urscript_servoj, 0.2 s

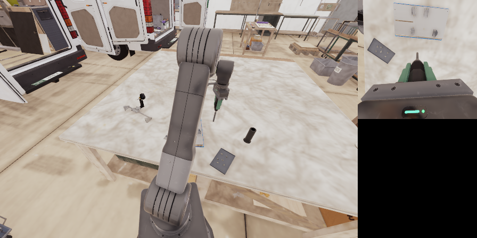R joints 28 41 68 0 71 62, 530 -324 241, 0 0 -100, 100 0 0, 33. Torso joints 449. Base. Camera -86 -13 736, 73 -10 -68, -13 -99 0
servoj([0.4896, 0.7086, 1.1884, 0.0033, 1.2469, 1.0829])
rq_move(179)
set_torso([0.449])
set_base([0.000, 0.000, 0.0000])

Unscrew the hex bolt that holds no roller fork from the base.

servoj([0.4176, 0.7133, 1.2262, 0.0043, 1.2055, 1.2418])
rq_move(255)
set_base([0.000, 0.000, 0.0001])
